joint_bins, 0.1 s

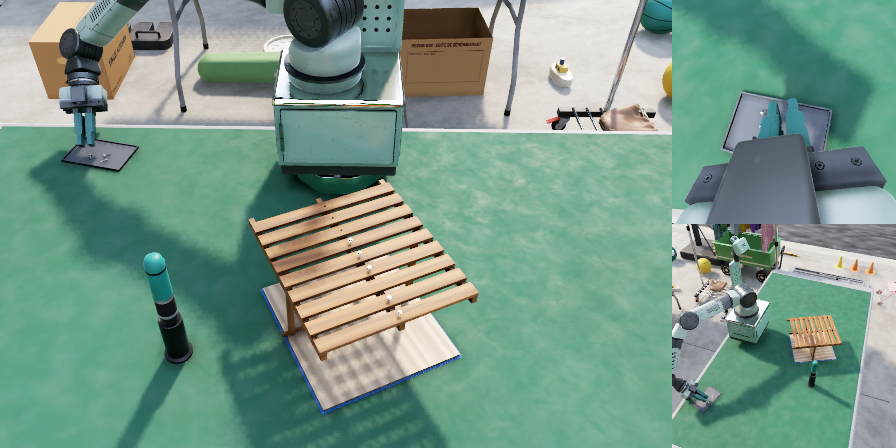R joints 124 83 32 61 10 66 -126, -24 -579 48, 75 11 -65, 14 -99 0, 11. Camera 1165 22 910, -73 -2 -68, -2 100 0

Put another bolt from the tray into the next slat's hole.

127 131 128 123 127 130 127 30
